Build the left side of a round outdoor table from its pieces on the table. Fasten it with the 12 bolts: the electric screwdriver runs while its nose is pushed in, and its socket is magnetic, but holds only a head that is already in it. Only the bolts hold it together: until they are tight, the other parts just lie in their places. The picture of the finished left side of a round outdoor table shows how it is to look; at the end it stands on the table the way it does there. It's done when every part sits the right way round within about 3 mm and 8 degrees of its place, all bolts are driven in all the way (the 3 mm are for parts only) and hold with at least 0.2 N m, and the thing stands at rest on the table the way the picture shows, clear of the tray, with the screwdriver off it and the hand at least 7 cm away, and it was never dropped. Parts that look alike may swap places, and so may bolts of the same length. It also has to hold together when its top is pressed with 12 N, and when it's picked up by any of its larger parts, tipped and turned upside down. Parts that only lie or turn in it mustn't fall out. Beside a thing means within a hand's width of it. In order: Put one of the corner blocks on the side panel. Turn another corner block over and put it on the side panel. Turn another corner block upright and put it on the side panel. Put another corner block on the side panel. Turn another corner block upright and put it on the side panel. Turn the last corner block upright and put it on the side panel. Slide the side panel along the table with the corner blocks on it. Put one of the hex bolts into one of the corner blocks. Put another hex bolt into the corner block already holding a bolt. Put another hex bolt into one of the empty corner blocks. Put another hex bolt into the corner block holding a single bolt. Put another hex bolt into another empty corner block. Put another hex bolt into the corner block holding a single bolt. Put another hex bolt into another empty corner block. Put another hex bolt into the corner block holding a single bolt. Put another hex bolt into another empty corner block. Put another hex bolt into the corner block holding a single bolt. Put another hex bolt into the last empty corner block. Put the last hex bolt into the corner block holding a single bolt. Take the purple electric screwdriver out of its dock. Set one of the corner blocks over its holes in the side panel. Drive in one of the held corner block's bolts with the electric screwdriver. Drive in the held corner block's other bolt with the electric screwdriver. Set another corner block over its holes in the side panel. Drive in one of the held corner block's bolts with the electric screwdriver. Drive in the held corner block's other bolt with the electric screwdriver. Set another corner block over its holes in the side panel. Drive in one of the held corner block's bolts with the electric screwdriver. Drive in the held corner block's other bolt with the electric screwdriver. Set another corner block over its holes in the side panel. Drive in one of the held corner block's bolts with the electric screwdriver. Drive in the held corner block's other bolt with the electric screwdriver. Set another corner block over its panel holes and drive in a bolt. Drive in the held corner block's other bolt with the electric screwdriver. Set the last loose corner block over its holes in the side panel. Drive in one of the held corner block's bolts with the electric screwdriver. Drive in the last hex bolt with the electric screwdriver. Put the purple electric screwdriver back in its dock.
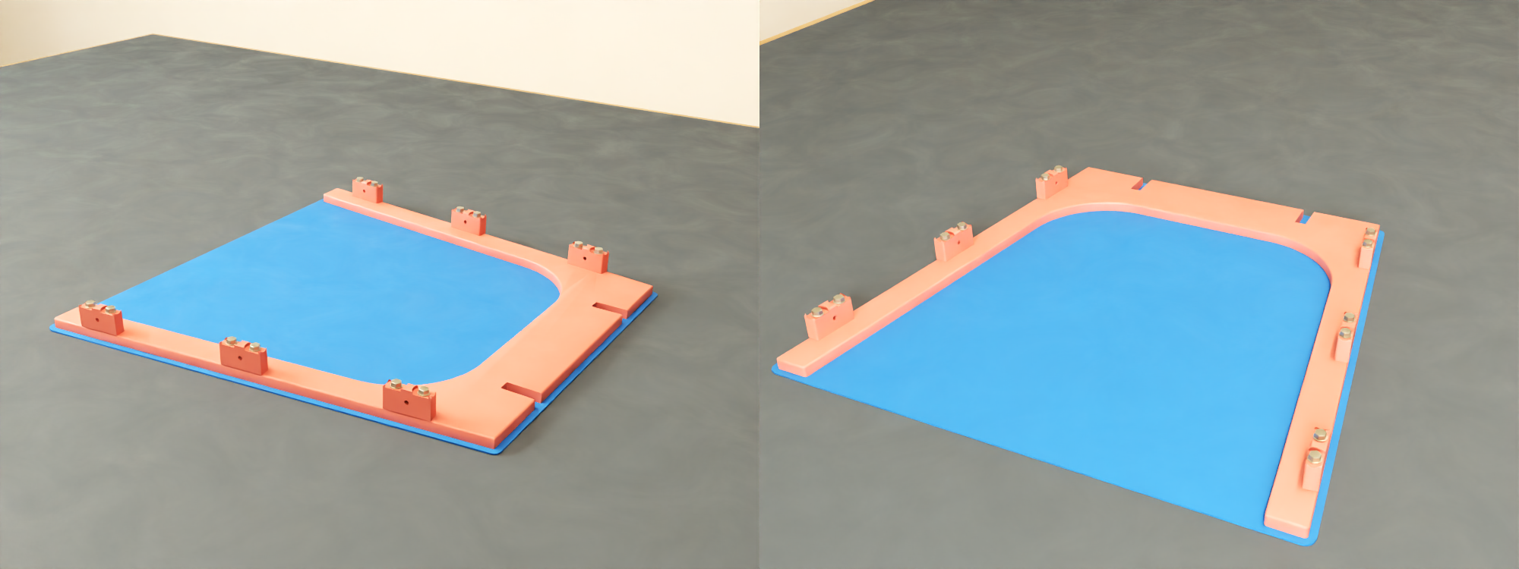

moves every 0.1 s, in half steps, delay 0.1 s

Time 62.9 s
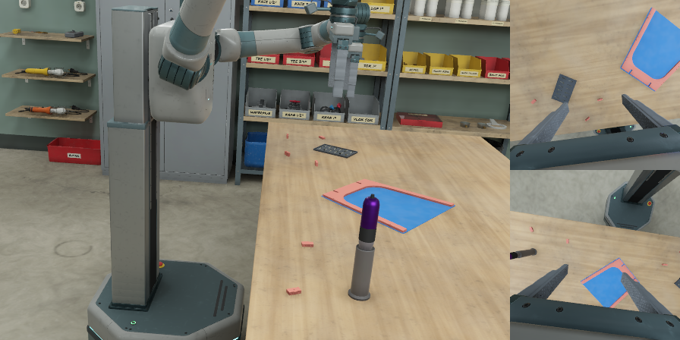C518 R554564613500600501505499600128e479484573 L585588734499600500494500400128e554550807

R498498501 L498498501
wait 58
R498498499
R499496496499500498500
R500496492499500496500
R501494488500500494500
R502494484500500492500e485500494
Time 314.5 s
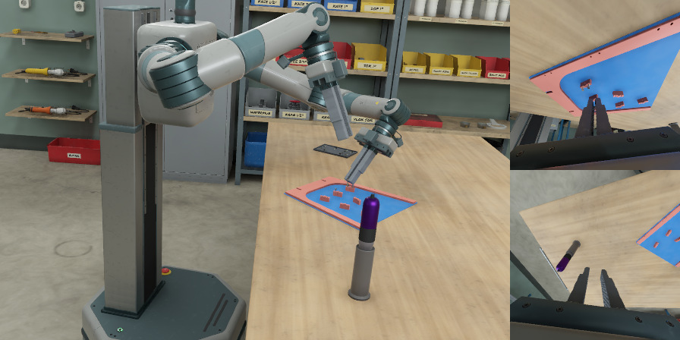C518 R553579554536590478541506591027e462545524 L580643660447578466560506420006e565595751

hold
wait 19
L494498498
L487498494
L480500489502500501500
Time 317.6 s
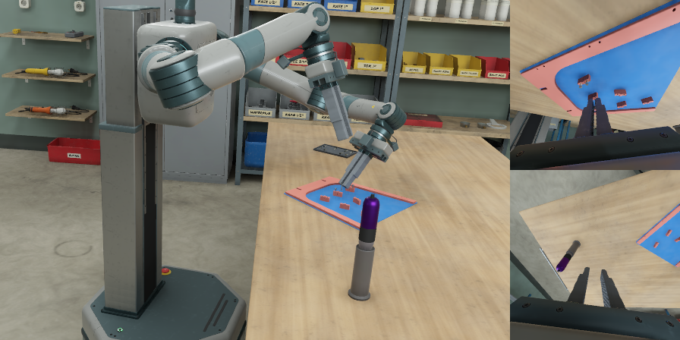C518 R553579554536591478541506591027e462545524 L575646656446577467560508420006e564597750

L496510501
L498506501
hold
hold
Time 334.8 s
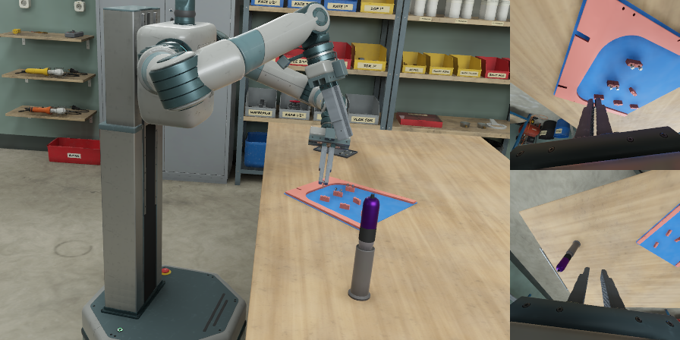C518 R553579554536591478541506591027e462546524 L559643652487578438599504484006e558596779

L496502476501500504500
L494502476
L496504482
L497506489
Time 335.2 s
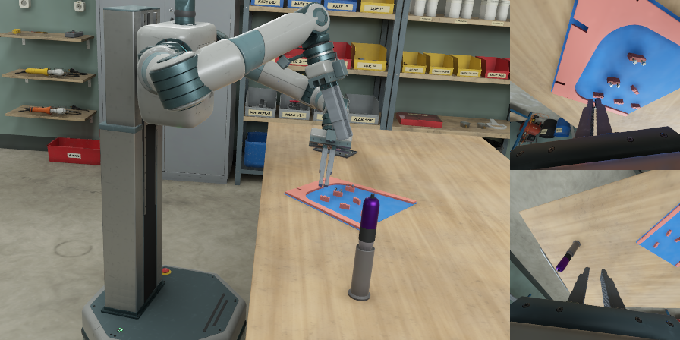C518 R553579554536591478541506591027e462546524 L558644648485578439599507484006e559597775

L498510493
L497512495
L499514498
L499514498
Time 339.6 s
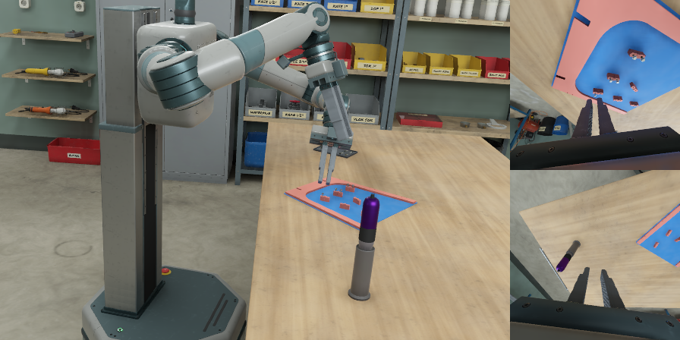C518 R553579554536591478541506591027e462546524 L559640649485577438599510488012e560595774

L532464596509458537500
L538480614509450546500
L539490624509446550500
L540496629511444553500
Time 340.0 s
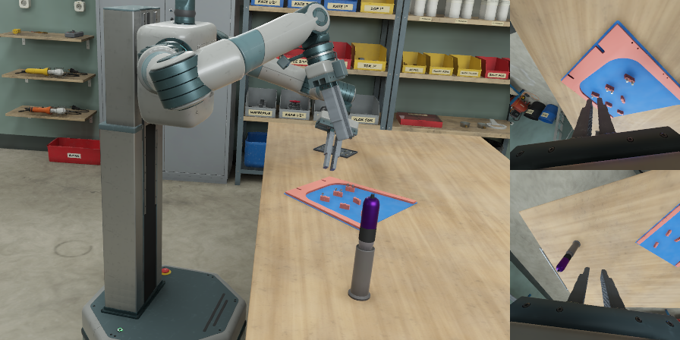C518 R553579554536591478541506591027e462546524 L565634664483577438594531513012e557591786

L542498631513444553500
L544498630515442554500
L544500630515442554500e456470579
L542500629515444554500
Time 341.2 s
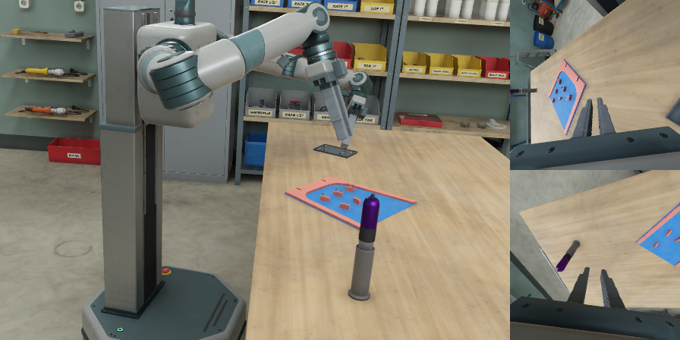C518 R553579554536590478541506591027e462546524 L587633728475573436489563577012e536579822

L543498627521446553500
L542500629521446553500e504480501
L540500629521446553500
L540502622522450551500
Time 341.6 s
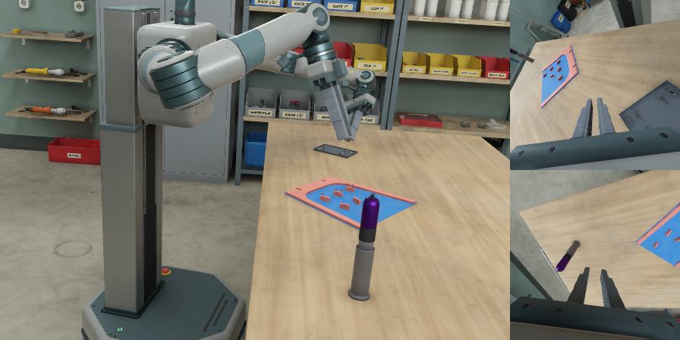C518 R553579554536590478541506591027e462546524 L595634750472571436447544573012e534576824

L536508613520454549500
L531520593518462540500
L523534570515470531500
L513548543509482519500
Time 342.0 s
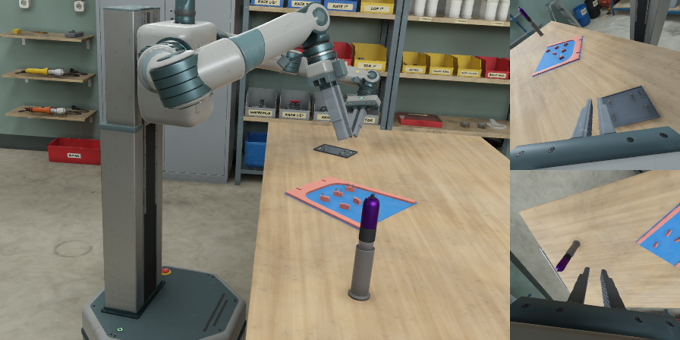C518 R553579554536590478541506591027e462546524 L601636768469570436421519559012e536575822

L505554522506490510500
L499548510
L497536503
L498522501
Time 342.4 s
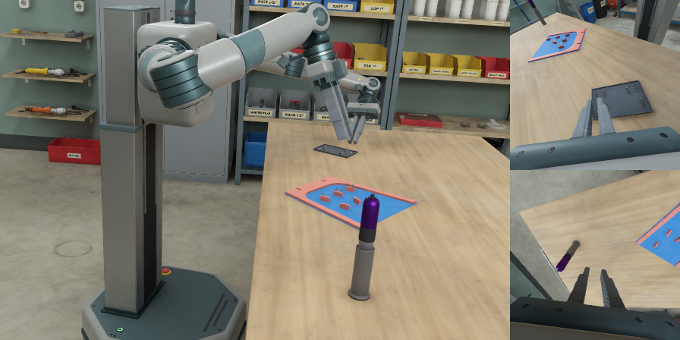C518 R553579554536590478541506591027e462546524 L602644773469570436417512554012e539578819

hold
hold
hold
hold
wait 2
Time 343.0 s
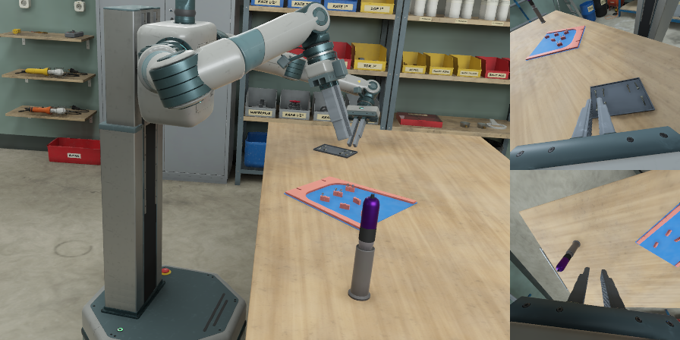C518 R553579554536590478541506591027e462546524 L602646773469570436417512554012e539579818

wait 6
L498500499
L498506499
L498512499
L498518499
L498520499
L498518499
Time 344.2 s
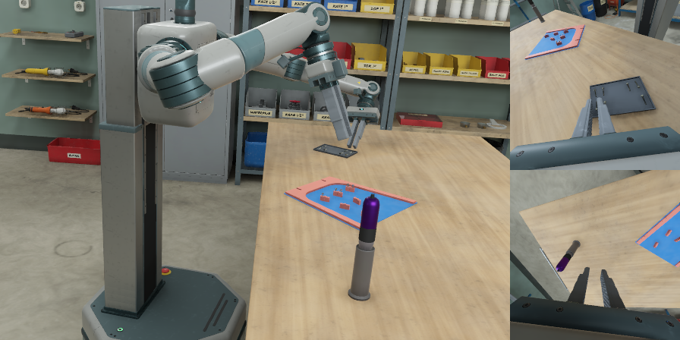C518 R553579554536590478541506591027e462546524 L602648773469570436417512554012e539580818

L498514499
L496508499
L496504499
hold
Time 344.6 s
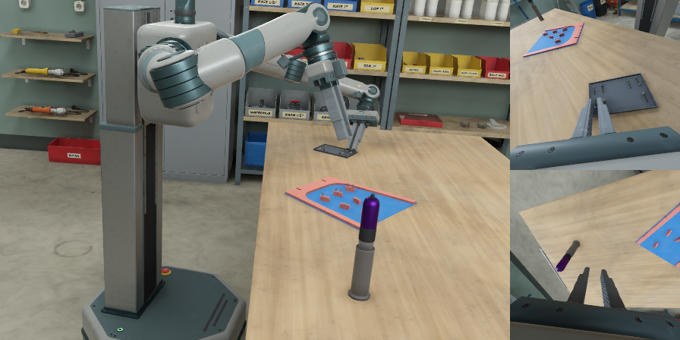C518 R553579554536590478541506591027e462546524 L602651773469570436417512554012e540581817

L498500499
L498500499502500501488
hold
hold
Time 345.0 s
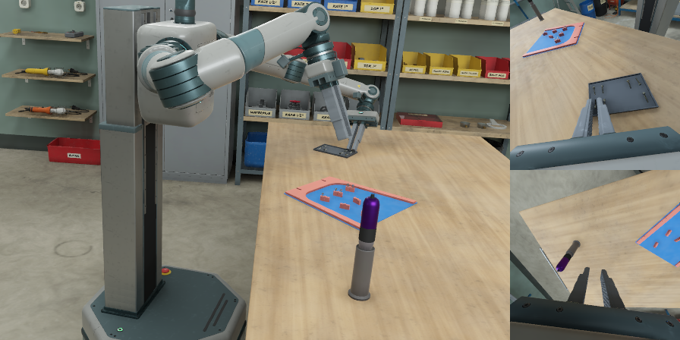C518 R553579554536590478541506591027e462546524 L602651773469570436417512554006e540581817

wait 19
L498500499
L498494499
L498484499
L497466497499502498500
L496446493499504496500
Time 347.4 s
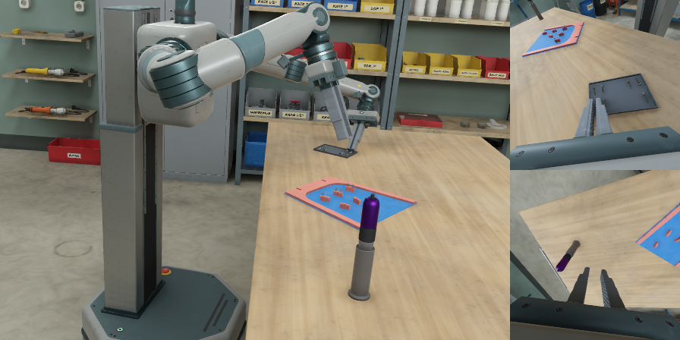C518 R553579554536591478541506591027e462546524 L602651773469571437417512554006e540581817

L491434479496512491500
L488430461492522483500
L482440435486538474500
L476456413481552462500
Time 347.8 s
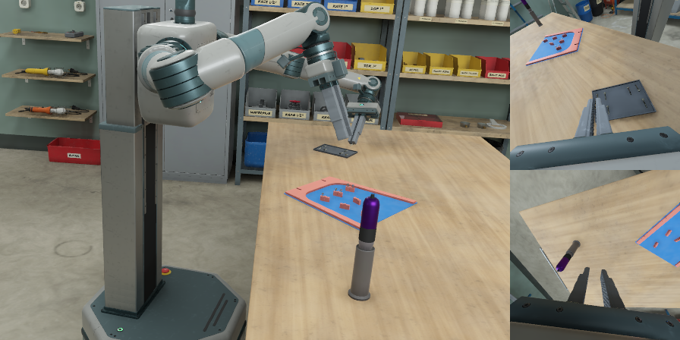C518 R553579554536590478541506591027e462546524 L601641770468571437421517559006e538577820

L471472393477564455500
L465484381474572450500
L465490375472576449500e527512470
L463494374472578449500
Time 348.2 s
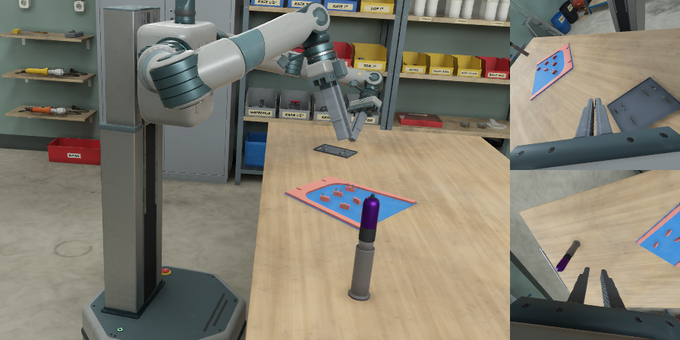C518 R553579554536591478541506591027e462546524 L597636754465572440451540577006e539577819

L465494375470578451500
L466492373468578450500
L466492373467578452500
L464492372467578454500
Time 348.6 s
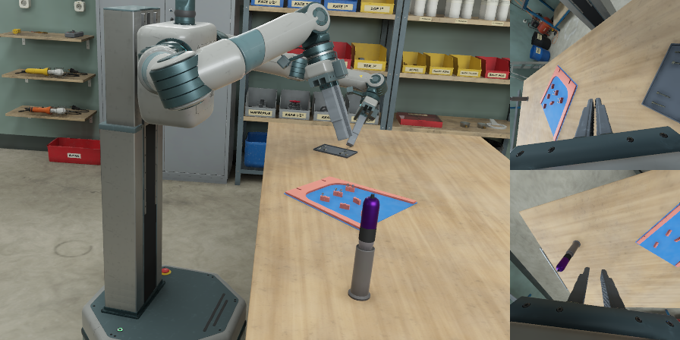C518 R553579554536591478541506591027e462546524 L592635732460574445503561580006e544580813

L463494374464578455500
L463494376464578455500
L465494377464578457500
L465494377464580457500
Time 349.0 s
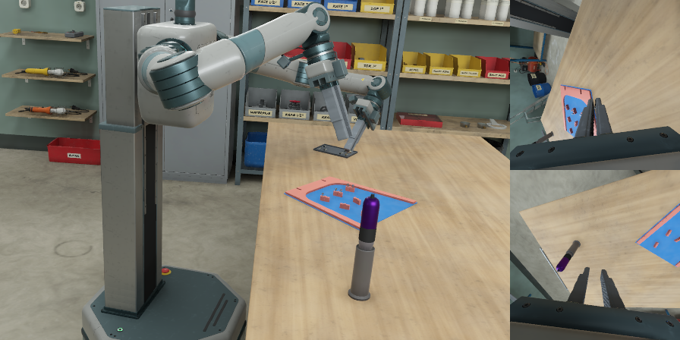C518 R553579554536591478541506591027e463546524 L586634711456575450552567554006e551584802

L463492374461580459500
L464490372461580461500
L466490373458580462500e540514389
L466492373458580462500
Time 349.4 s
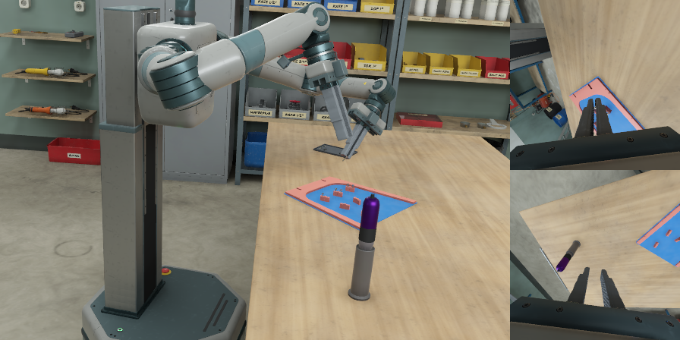C518 R553579554536591478541506591027e462546524 L580633690452576455582557508006e558588787

L467492375458580464500
L467494375457580466500
L468496380459576468500
L468502388460572471500
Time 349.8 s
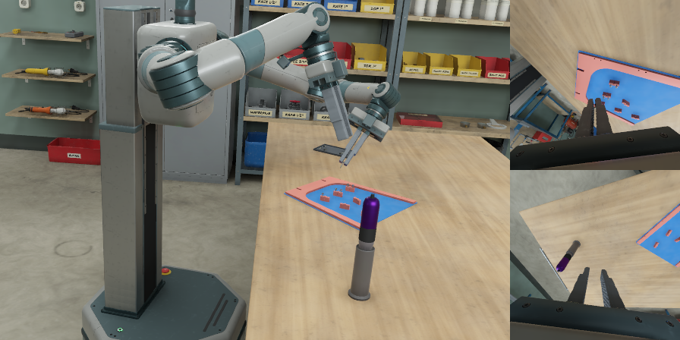C518 R553579554536591478541506591027e462546524 L575632669448576460583535457006e564590767

L469516405467560475500
L474530427474546481500
L479544453483530487500
L484550473
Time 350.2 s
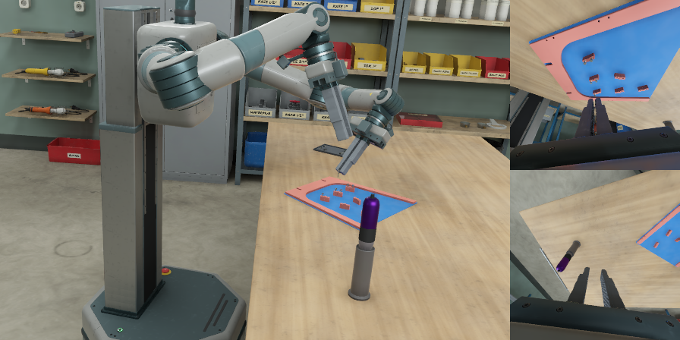C518 R553579554536591478541506591027e462546524 L570634652445576465564512424006e566593750

L489544487495506497500
L493536494
L496520499
L498510501
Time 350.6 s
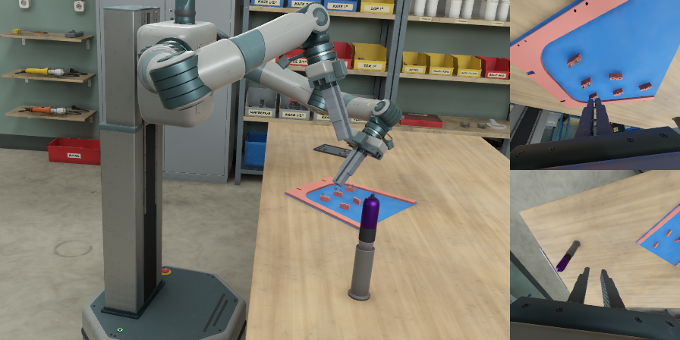C518 R553579554536591478541506591027e462546524 L568642648445576466559506420006e564597746

hold
hold
hold
hold
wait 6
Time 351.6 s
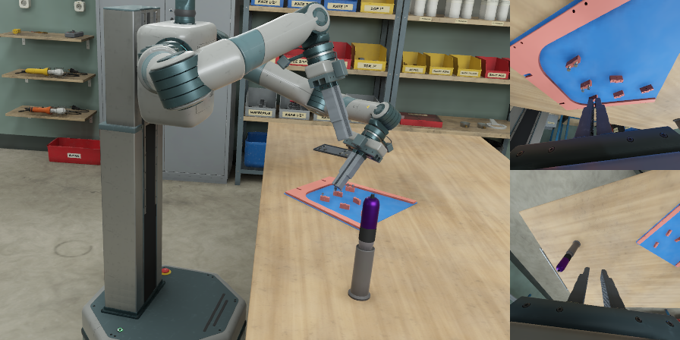C518 R553579554536591478541506591027e462546524 L568643648445576466559506420006e564597746

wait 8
L498498501
L490498497502502501500
L483500493
L478500488504500501500
L475500485
L480502489
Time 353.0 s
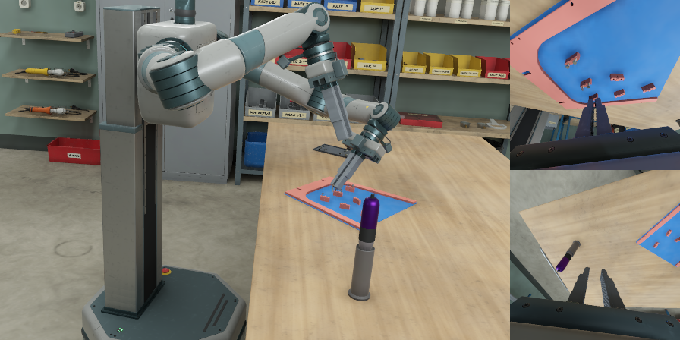C518 R553579554536591478541506591027e462546524 L566644647445577467559507420006e564597745

L486506492
L492510498499500502500
L494512498
L494514500
